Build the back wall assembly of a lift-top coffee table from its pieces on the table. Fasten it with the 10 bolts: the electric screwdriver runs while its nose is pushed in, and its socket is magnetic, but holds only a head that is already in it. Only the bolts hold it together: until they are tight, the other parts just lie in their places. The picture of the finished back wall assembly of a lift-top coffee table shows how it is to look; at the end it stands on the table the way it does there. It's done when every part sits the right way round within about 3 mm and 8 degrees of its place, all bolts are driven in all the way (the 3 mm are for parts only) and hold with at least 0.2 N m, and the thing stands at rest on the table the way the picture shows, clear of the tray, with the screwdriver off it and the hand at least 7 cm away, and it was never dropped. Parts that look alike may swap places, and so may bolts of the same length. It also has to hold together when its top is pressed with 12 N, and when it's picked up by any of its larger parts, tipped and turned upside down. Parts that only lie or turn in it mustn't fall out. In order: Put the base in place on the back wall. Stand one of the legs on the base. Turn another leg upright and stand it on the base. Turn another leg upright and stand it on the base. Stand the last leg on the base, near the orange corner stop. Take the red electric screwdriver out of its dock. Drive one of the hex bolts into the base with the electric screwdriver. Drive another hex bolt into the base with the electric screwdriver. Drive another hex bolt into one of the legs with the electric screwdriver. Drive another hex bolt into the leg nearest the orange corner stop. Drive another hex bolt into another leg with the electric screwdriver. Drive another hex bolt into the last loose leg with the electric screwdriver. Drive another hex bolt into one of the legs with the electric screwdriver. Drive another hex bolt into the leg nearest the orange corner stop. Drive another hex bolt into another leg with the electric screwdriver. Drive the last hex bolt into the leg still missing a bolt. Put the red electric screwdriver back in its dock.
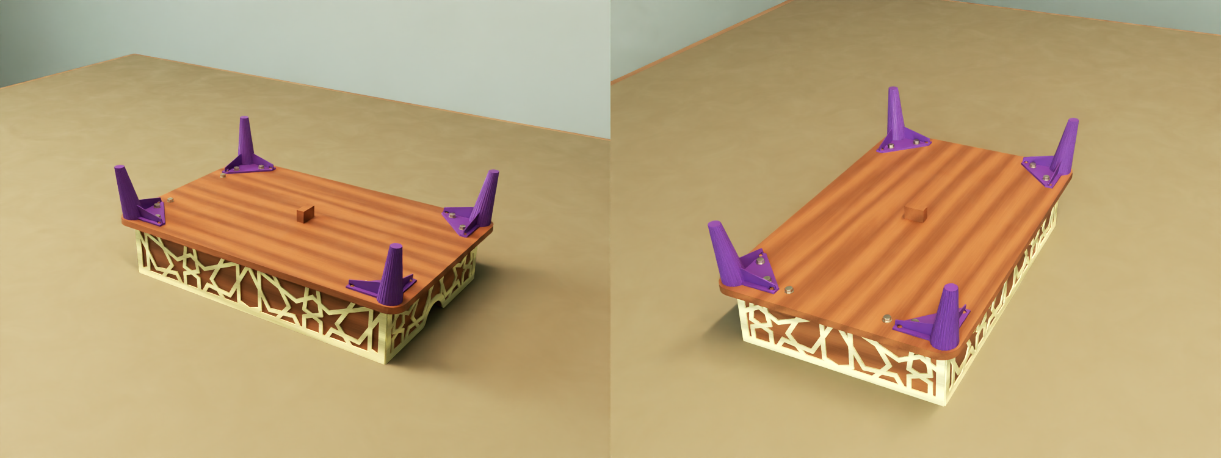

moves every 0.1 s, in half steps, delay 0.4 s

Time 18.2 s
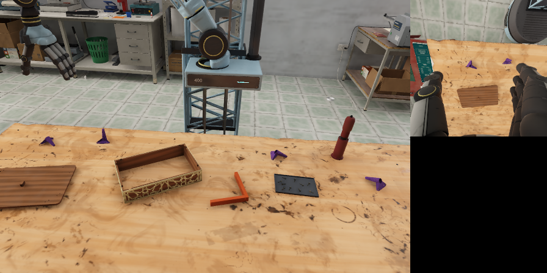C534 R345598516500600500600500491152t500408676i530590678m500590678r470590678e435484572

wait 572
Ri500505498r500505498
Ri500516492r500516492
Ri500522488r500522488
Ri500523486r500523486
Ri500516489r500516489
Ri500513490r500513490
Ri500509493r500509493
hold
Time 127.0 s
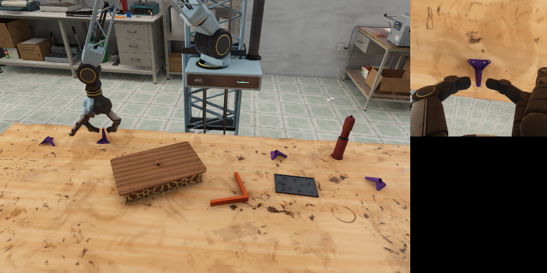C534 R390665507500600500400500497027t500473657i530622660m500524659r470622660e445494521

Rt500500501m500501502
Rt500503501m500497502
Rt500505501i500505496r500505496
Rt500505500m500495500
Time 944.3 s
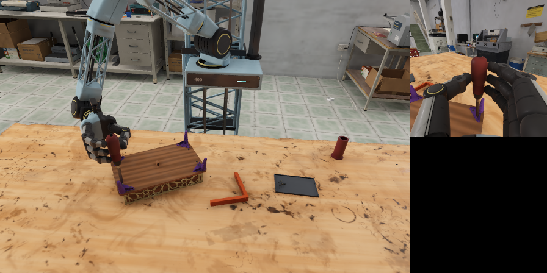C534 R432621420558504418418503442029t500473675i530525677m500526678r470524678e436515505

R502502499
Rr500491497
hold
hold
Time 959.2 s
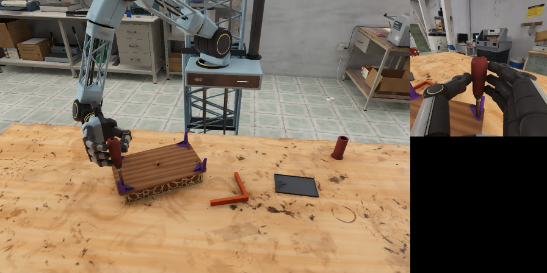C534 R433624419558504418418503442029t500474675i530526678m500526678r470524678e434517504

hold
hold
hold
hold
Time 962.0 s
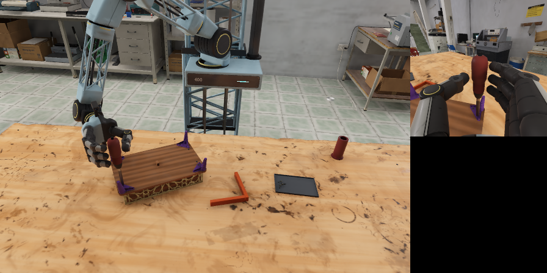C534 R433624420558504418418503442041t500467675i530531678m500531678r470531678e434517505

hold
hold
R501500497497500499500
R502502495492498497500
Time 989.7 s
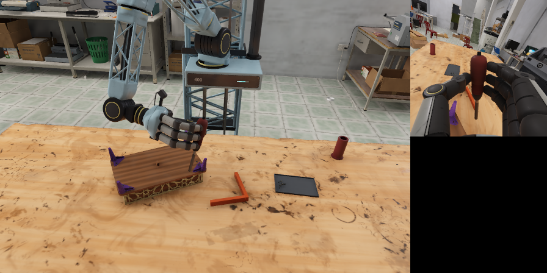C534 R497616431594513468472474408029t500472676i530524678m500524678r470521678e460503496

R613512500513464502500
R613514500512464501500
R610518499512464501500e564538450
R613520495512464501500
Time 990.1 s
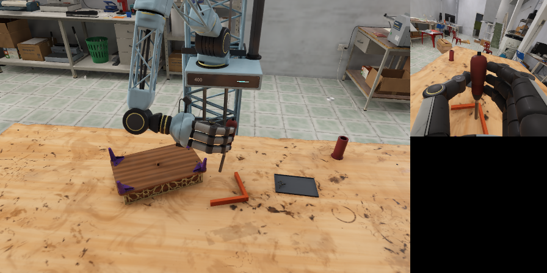C534 R521618432599515496498482402029t500472676i530524678m500524678r470521678e471506488

R613522495512466501500r500489496
R609526497512468501500e571556454
R606532496512468501500
R592536499509474500500
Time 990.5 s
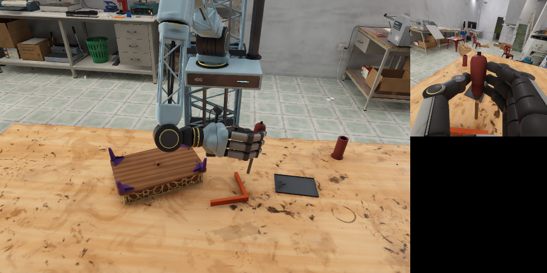C534 R544621432596515523524491403029t500472676i530524678m500524678r470521678e484512479

R572540500504482500500
R544534502503490501500
R523526501
R507516501
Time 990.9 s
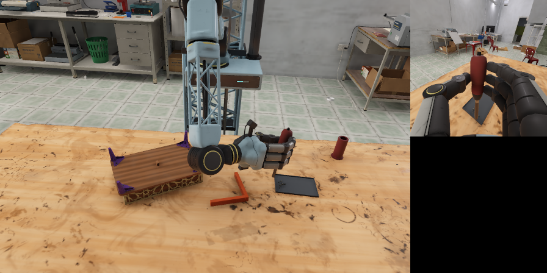C534 R566627432588512546547499412029t500472676i530524678m500524678r470521678e499523469

hold
hold
hold
hold
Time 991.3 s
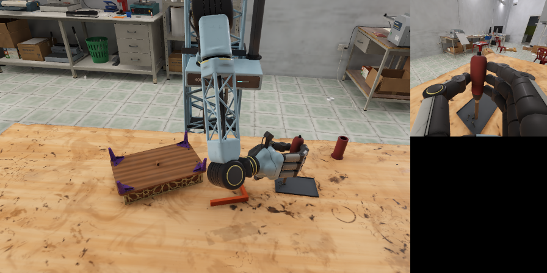C534 R574634432584512553553501415029t500472676i530524678m500524678r470521678e505532464

hold
hold
hold
hold
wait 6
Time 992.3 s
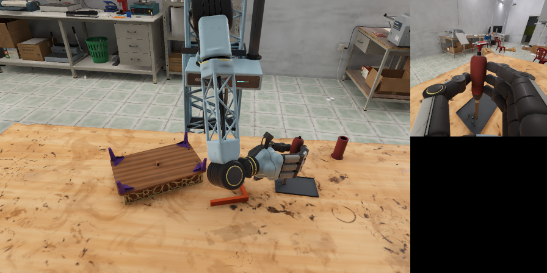C534 R574634432585512552552501415029t500472676i530524678m500524678r470521678e505532464

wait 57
R500502500
R501506502
R502510504e509510495
R505516506
R505518506
R502514504
R498510501
R500506500
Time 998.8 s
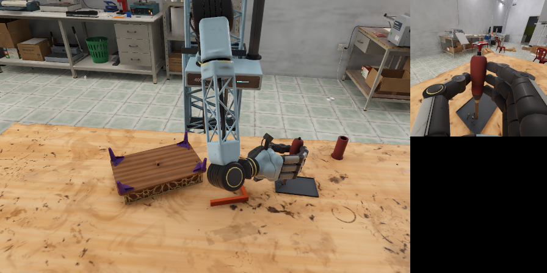C534 R575636433585512552552500415029t500472676i530524678m500524678r470521678e506533463

R499504503
R496500502
R493498504
R491498505
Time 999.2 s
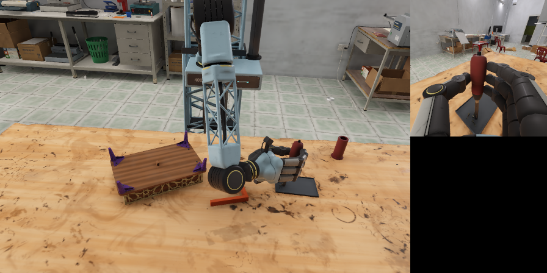C534 R575639433585512552552501415029t500472676i530524678m500524678r470521678e506535462

hold
R496500502
hold
R502498499
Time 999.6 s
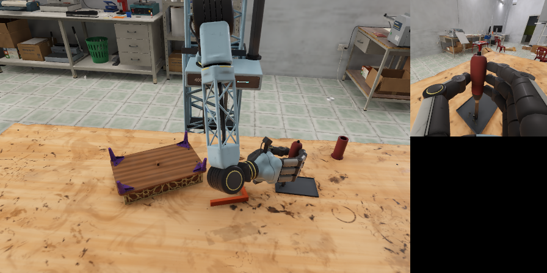C534 R574639434585512552552501415029t500472676i530524678m500524678r470521678e506536462

hold
hold
hold
hold
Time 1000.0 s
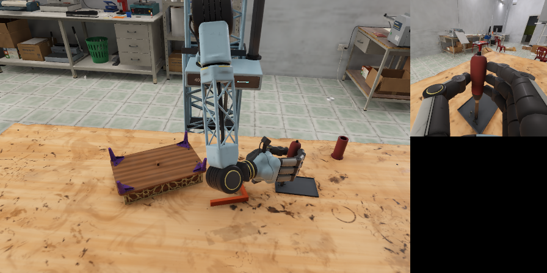C534 R574639434585512552552501415029t500472676i530524678m500524678r470521678e506535462

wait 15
Ri500488497
hold
hold
hold
Ri500488496
hold
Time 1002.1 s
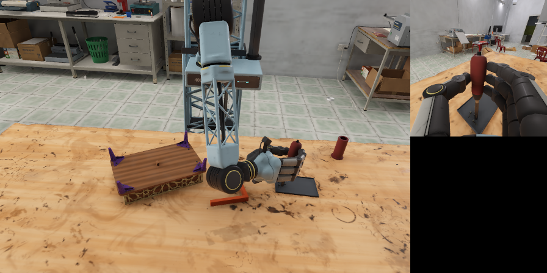C534 R574639434585512552552501415029t500472676i530524678m500524678r470521678e506535462

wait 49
Ri500487496
hold
R501496502
R501492502
R500486500
R500484500
R499484503
R500488509496498500500
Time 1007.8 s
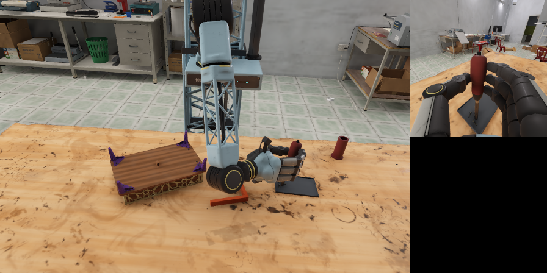C534 R574639434585512552552501415029t500472676i530524678m500524678r470521678e506535463

R502490517488494502500
R505492536474492507500
R507496553461488511500e529422539
R508502571448486514500
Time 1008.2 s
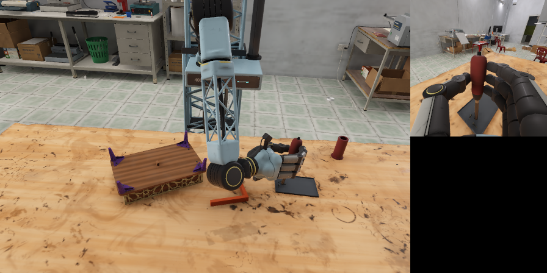C534 R574636434585512552552500415029t500472676i530524678m500524678r470521678e506533463

R510514579440482515500
R508524584437480517500
R502534582436480520500e537406571
R500544577436482520500
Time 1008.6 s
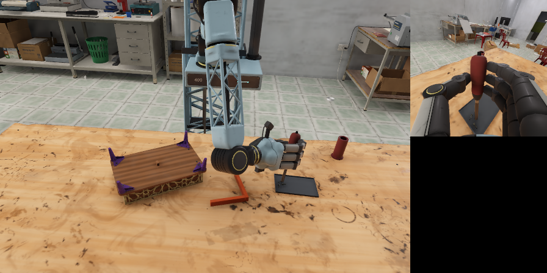C534 R575636443580527553558486420029t500472676i530524678m500524678r470521678e508523468

R497548567441482517500
R494546553449484515500
R493540538461488511500
R494530523475492509500e508486516
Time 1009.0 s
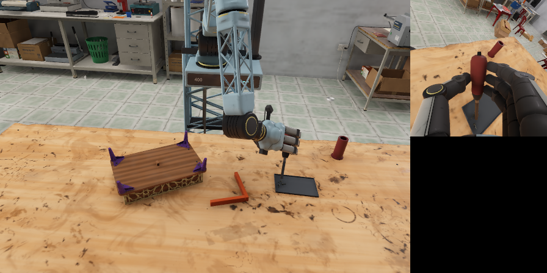C534 R576643459569558543570461440029t500472676i530524678m500524678r470521678e515504481

R496518513487496505500
R498508505
hold
R499498498
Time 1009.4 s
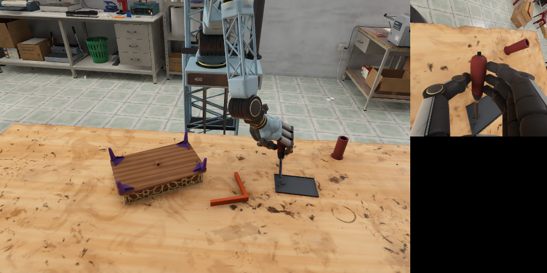C534 R575653469560575528579451462029t500472676i530524678m500524678r470521678e516494490

hold
hold
hold
hold
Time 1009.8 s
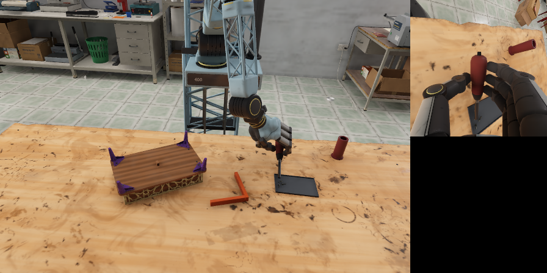C534 R575655470559577525580451464029t500472676i530524678m500524678r470521678e517494490

hold
hold
hold
hold
hold
hold
hold
hold
hold
hold
hold
hold
hold
hold
hold
hold
hold
Rm500488496
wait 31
Ri500487495
hold
Rm500488497
hold
hold
hold
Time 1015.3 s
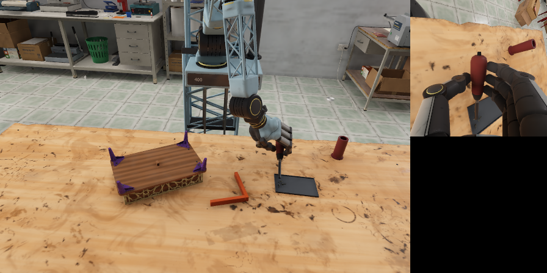C534 R575655470559577526580451464029t500472676i530524678m500524678r470521678e517494490

hold
hold
hold
hold
hold
hold
hold
hold
hold
hold
hold
Rm500488496
hold
hold
Ri500488496
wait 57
R499490498503500501500
R500482496506502499500
R502468486518506495500
R504458478531510490500
R504448464545514488500
R503442453556516486500
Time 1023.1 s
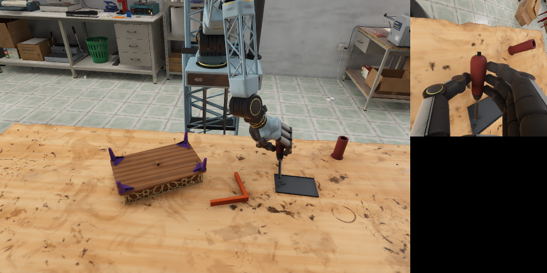C534 R575654470558577526580452464029t500472676i530524678m500524678r470521678e518494491

R498444440563518483500i500488497e484562443
R495452435565518482500
R492464434565518482500
R490476433564520480500i500488496
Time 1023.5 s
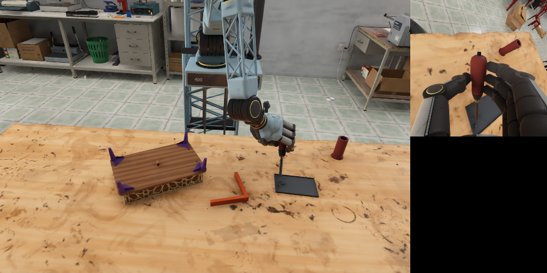C534 R576646466564568536574456450029t500472676i530524678m500524678r470521678e517495489

R488488438556518482500
R488498447546514485500
R493504465533510490500
R496508479521508493500
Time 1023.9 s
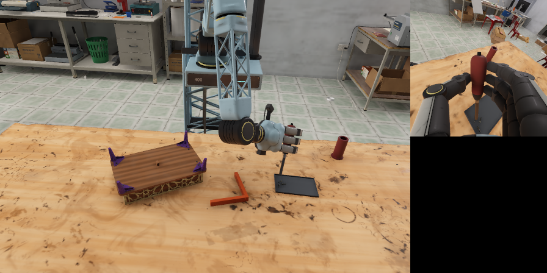C534 R575635453575541552563477426029t500472676i530524678m500524678r470521678e513509477

R498506492
hold
hold
hold
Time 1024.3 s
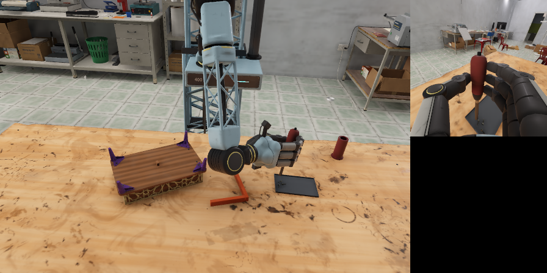C534 R573634443583516553554498416029t500472676i530524678m500524678r470521678e506525467

hold
hold
hold
R500500500502500499500
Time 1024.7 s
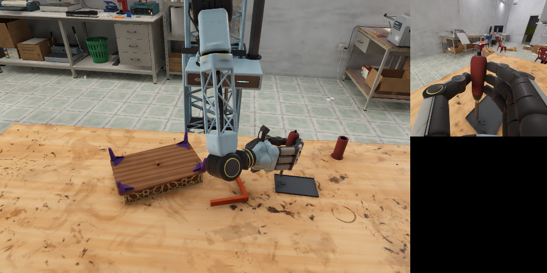C534 R573634442584512552552501415029t500472676i530524678m500524678r470521678e505528466

hold
hold
hold
hold
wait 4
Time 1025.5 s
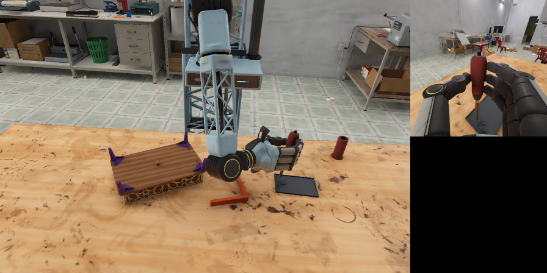C534 R573635442584511552553501415029t500472676i530524678m500524678r470521678e505528466

hold
hold
hold
hold
hold
hold
hold
hold
hold
hold
hold
hold
hold
hold
hold
hold
hold
hold
hold
hold
hold
hold
Rm500487496
hold
hold
hold
hold
hold
hold
hold
hold
Rt500522492
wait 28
Ri500487496
hold
hold
hold
hold
R501500502
R501504502e508502498
R504512503
R505518504
R505518504
R502514504
R501510502
R500506500
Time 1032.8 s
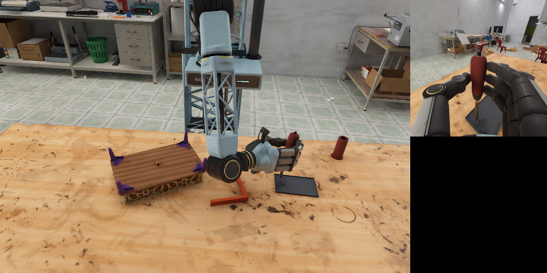C534 R574636442585511552552501415029t500472676i530524678m500524678r470521678e506529465

R501502497
R502500495
R504500491
R504498491
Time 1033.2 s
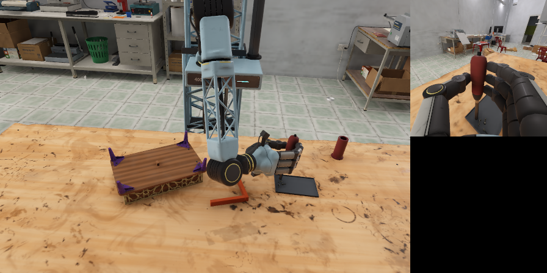C534 R574639442584511552553501415029t500472676i530524678m500524678r470521678e506531464

R503498494
hold
hold
R499500503
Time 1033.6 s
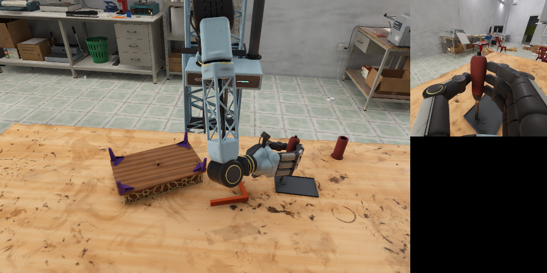C534 R575640441584511552553501415029t500472676i530524678m500524678r470521678e506532464

R500498504
hold
hold
hold
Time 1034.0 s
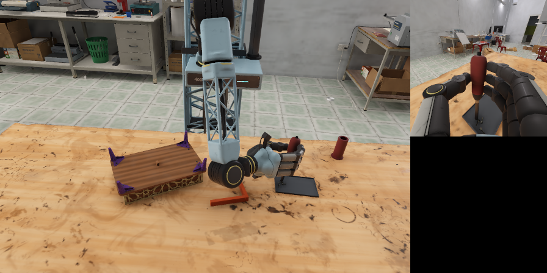C534 R575639440584511552553501415029t500472676i530524678m500524678r470521678e506533463

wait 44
Ri500487495
hold
hold
hold
hold
hold
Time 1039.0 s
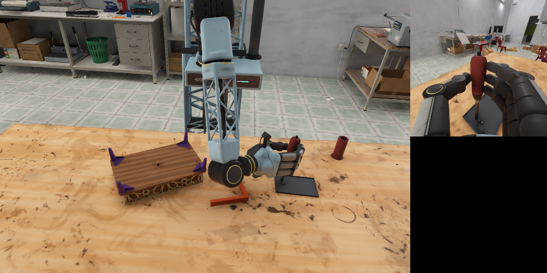C534 R575639441584511552553501415029t500472676i530524678m500524678r470521678e506532464

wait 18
Ri500488496
hold
hold
hold
hold
hold
hold
hold
R500494500
R500488500
R500484500
R500484500498500501500
R503486501497502504500
R511488503496506509500
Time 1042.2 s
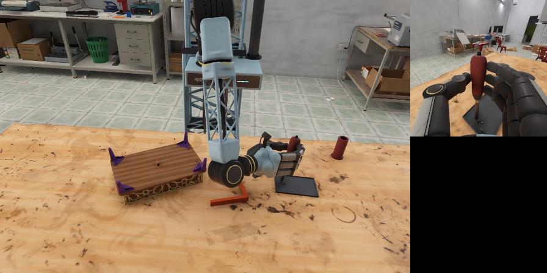C534 R575639441584511552553501415029t500472676i530524678m500524678r470521678e506532464

R524490508491512518500
R540492513485520528500e540416547
R555498514479526538500
R563506517477530546500
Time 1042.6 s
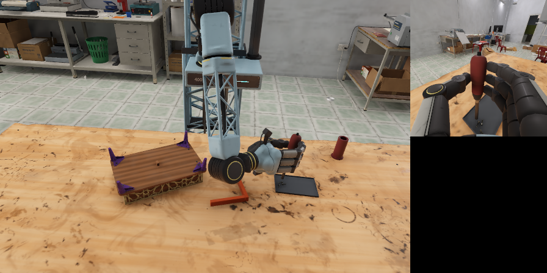C534 R575636441585513552552501415029t500472676i530524678m500524678r470521678e506529465

R565514511476532549500
R565520509475534551500
R564526502475534551500
R561532500475534551500e590438582
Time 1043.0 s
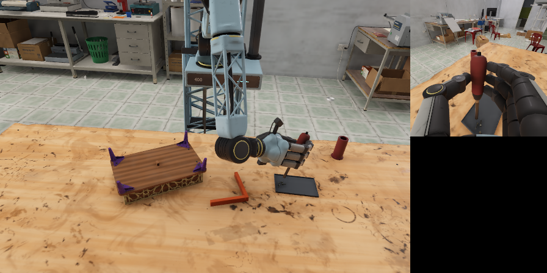C534 R583636443586532539541501409029t500472676i530524678m500524678r470521678e514514474

R557538493474534550500
R555542489474532550500
R546542489477530546500
R537540489480526540500
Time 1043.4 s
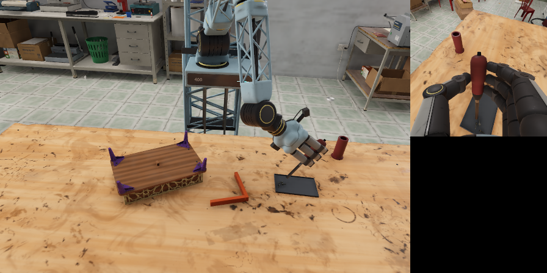C534 R596641444575565512519496402029t500472676i530524678m500524678r470521678e528496490

R527532491484520531500
R516524492490512519500
R509512495494506510500
hold
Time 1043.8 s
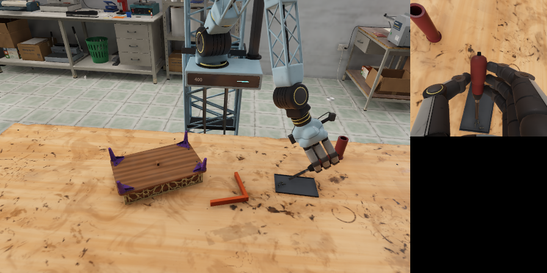C534 R607650441550585485500483401028t500472676i530523678m500524678r470521678e546490501

R502500499
hold
hold
R500498500
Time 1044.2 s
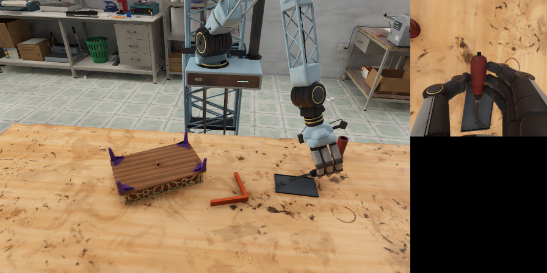C534 R610656439535590475494475403028t500472676i530523678m500524678r470521678e554492503

hold
hold
hold
hold
hold
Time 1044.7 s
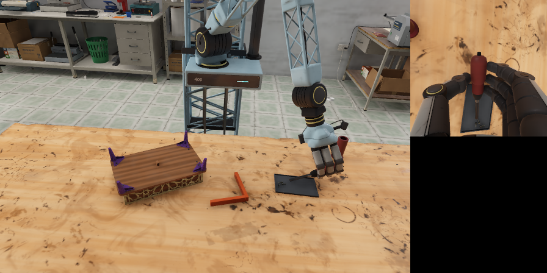C534 R610656439534590474494475403028t500472676i530523678m500524678r470521678e555493503

hold
hold
hold
hold
hold
hold
hold
hold
hold
hold
hold
hold
hold
hold
hold
hold
Rm500487495
hold
hold
hold
Rm500487496
hold
hold
hold
hold
hold
hold
hold
hold
hold
hold
hold
hold
hold
hold
hold
hold
hold
Ri500489497
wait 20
R496498502
R492500502
R485502501
R479504499
R478504500
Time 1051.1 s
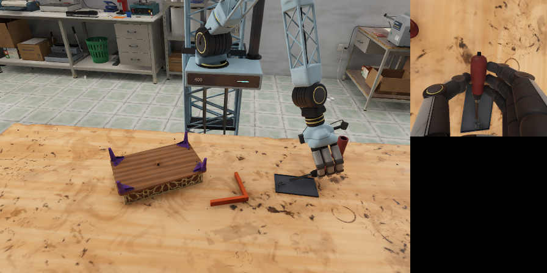C534 R610656439534590474494475403028t500472676i530524678m500524678r470521678e555493503

R479504502
R485504501
R489504501
R491504500
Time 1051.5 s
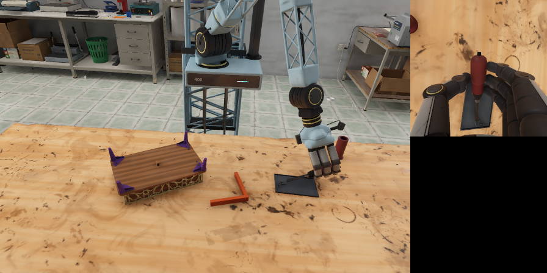C534 R607657439534590474494475403028t500472676i530524678m500524678r470521678e554492503

R491504500
R494502501
R494502501
hold
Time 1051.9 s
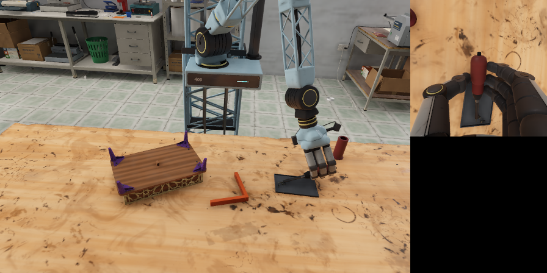C534 R604658439534590474494475403028t500472676i530524678m500524678r470521678e555493503

R496500500
hold
hold
hold
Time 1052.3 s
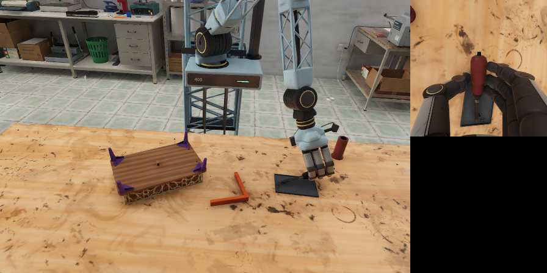C534 R603659439534590474494475403028t500472676i530524678m500524678r470521677e555493503

hold
hold
hold
hold
hold
hold
hold
hold
Ri500488496
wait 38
R498498501
R494498501
R492498502
R491498500
hold
R495500498
